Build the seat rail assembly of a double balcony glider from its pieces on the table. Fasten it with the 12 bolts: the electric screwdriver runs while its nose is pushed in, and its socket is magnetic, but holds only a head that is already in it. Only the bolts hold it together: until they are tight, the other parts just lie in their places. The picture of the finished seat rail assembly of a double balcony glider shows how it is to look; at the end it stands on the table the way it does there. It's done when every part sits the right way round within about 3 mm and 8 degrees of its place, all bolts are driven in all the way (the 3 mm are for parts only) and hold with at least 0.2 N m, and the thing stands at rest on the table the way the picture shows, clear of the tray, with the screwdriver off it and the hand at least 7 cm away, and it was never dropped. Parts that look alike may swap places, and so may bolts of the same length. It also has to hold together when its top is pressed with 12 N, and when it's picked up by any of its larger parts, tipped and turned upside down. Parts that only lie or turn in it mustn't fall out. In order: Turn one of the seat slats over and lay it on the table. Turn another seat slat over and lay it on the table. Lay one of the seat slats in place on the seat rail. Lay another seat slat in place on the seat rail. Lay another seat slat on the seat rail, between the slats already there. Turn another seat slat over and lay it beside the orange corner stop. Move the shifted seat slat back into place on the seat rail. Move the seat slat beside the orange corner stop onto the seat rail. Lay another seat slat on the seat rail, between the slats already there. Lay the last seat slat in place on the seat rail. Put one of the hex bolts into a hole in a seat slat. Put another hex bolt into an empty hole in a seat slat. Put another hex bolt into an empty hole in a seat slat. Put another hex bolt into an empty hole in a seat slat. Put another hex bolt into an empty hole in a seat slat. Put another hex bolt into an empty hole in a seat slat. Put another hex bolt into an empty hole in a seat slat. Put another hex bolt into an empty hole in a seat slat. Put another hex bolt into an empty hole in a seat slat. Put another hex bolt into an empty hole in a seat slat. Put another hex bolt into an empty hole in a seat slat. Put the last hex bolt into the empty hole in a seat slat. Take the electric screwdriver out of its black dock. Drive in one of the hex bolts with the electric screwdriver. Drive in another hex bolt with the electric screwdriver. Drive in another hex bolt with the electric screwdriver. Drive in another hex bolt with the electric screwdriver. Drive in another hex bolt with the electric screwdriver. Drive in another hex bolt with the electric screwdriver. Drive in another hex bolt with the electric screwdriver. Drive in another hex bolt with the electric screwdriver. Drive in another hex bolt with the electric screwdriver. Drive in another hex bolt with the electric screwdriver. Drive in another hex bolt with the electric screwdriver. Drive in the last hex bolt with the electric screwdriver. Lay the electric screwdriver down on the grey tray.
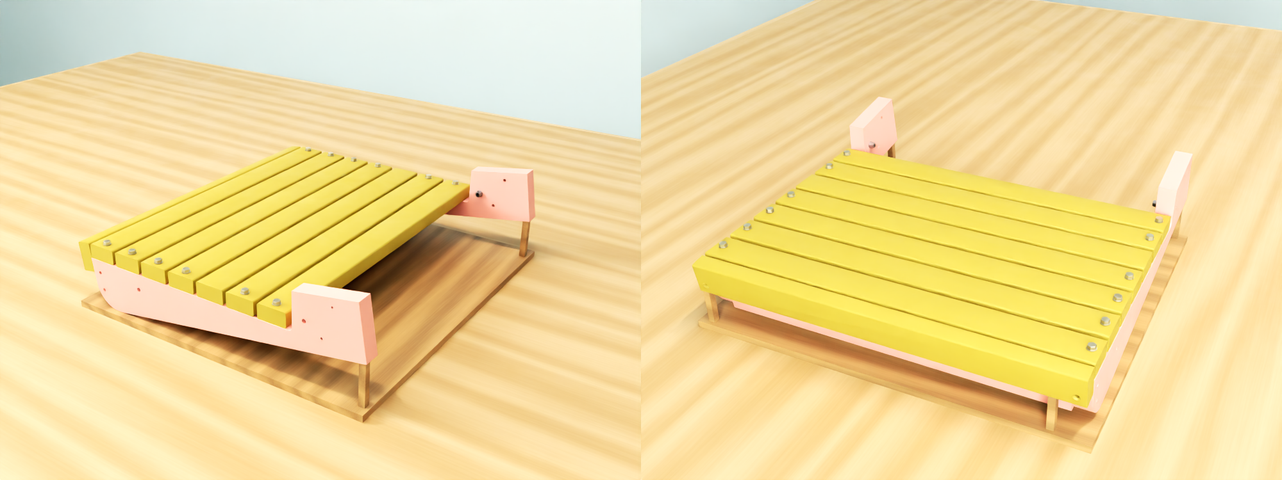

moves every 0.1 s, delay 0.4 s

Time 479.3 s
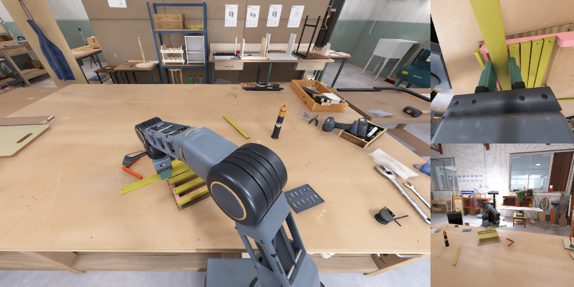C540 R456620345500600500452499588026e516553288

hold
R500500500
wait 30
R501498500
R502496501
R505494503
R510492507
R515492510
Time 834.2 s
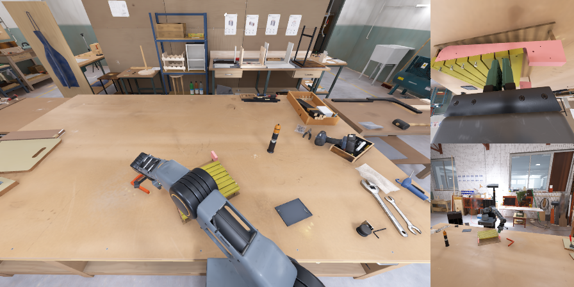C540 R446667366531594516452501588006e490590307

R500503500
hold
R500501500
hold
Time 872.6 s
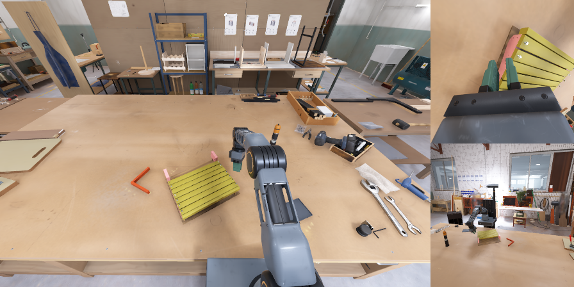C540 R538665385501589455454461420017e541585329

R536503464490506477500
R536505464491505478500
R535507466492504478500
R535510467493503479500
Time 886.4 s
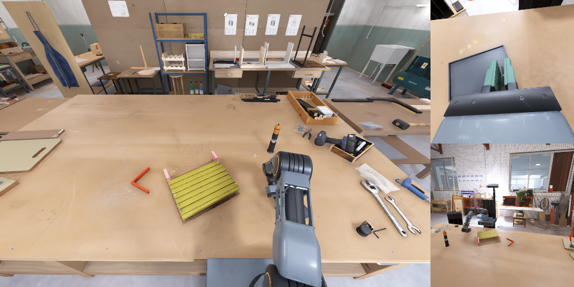C540 R585682341513544411401500486010e564596331

hold
hold
hold
R499503499501500500500
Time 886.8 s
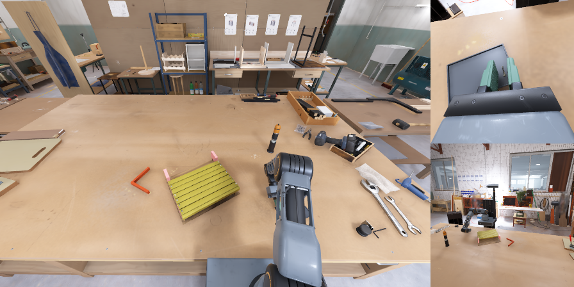C540 R585683341511543411401501489024e565598332

R503503500
hold
hold
hold
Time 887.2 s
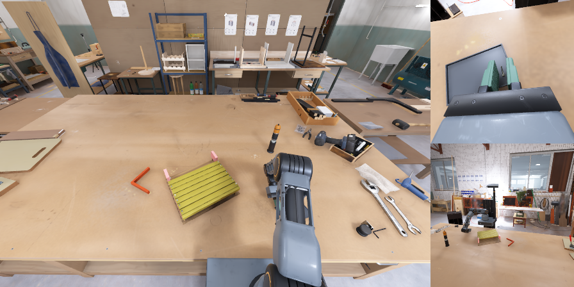C540 R585683341510543410401500489012e565597332

hold
hold
hold
hold
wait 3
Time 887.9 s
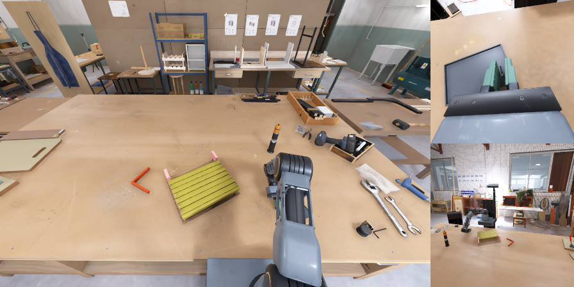C540 R584683341509543410401499489013e565597332

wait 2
R503502500
R503501500
R503500500
R503498500
R502496500
R500496500
R500497500
hold
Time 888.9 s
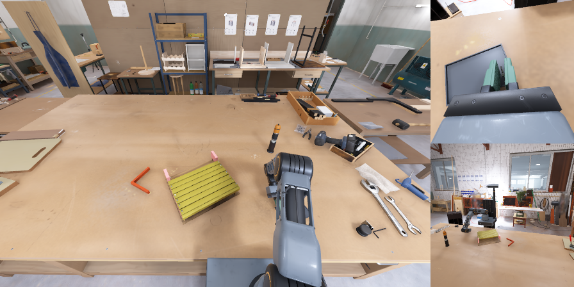C540 R585683341510544411401500489011e565597332

hold
hold
hold
hold
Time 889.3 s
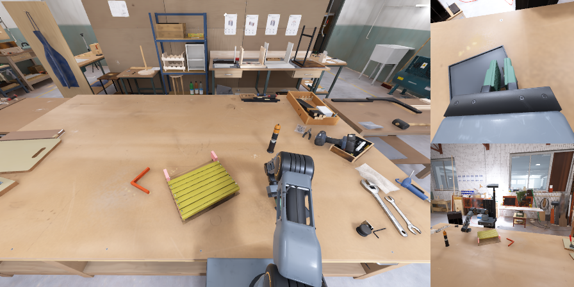C540 R585681341510544411401501489011e565596331

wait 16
R500498500
R500496500
R501492500501500501500
R502489499503499501540
R505483499507498502540
R508478499511497503540
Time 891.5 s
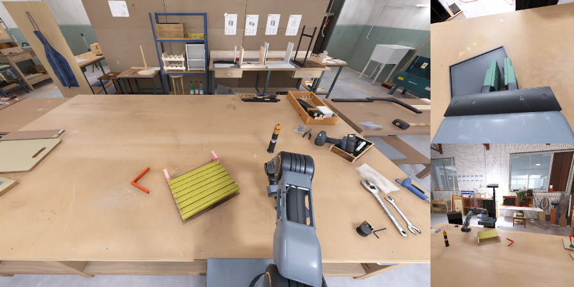C540 R585681341510544411401501489011e565595331

R511475498516495505540
R513474498520494506540
R516476498522493505540
R517479498522492504540
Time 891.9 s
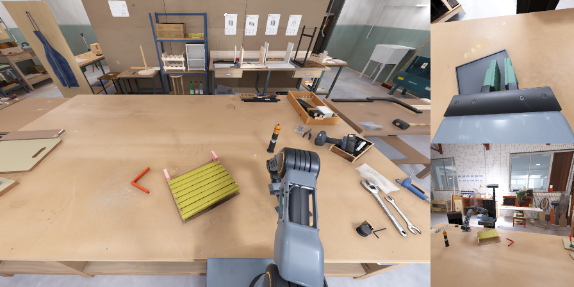C540 R587675340511551415401499487016e565589329

R515486498518492503540
R512492498514493502537
R508498499509496501500
R505500500506498501500
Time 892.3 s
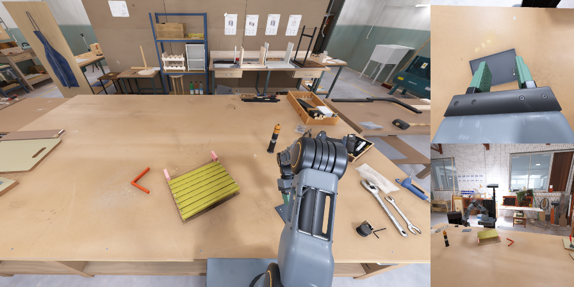C540 R593663339514577438403497475057e565566313

R502501500
hold
hold
hold
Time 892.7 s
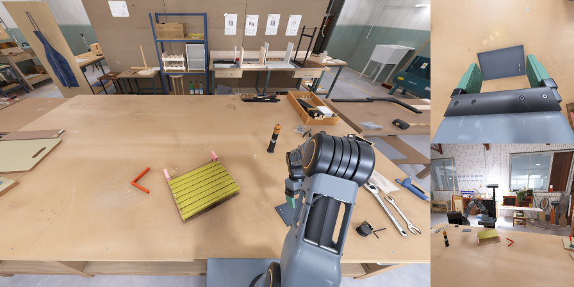C540 R597662339516586451405500468088e565560307

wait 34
R500500500500500500460
R499499500498500499460
R497498501495500498460
R492502502490500496460
R488507502484501494460
R484515502479501493460
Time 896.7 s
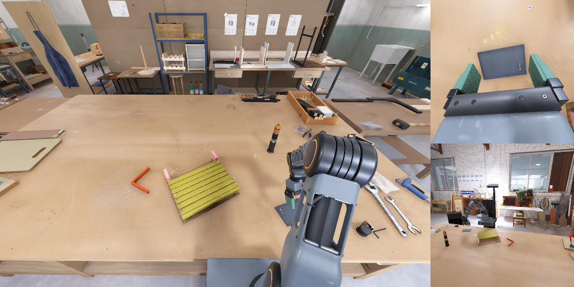C540 R597662339516586452405500467093e565560306

R482522503476501492460
R482528503477501492463
R484531503480501493500
R488528502486501495500
